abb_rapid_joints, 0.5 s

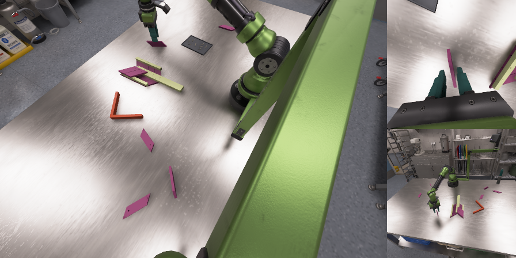R joints -4 57 -22 58 -3 80 -68, 563 -70 811, 0 -1 -100, -49 87 -1, 28. Camera 11 450 1282, 21 -34 -92, -85 -52 0
MoveAbsJ [-3.5,57.3,-22.0,58.2,-3.1,79.7,-68.3], vmax, fine, tool0;
g_MoveTo 28.1;

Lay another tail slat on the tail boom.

MoveAbsJ [-3.4,58.7,-21.4,59.1,-2.0,77.0,-67.4], vmax, fine, tool0;
g_MoveTo 20.1;
